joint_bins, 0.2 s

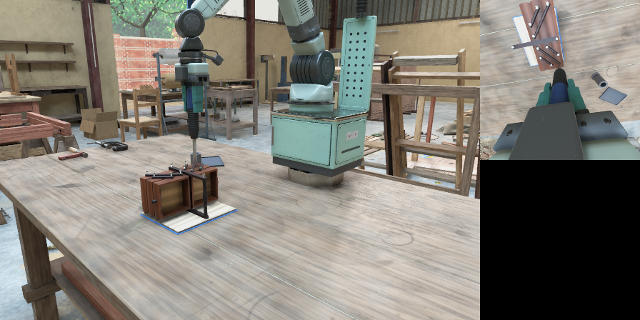R joints -3 25 -22 112 12 46 -28, 419 -143 277, 0 0 -100, 2 -100 0, 31. Camera 1030 668 389, -68 -69 -26, -71 70 -1

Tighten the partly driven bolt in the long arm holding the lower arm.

128 128 128 128 128 128 128 1
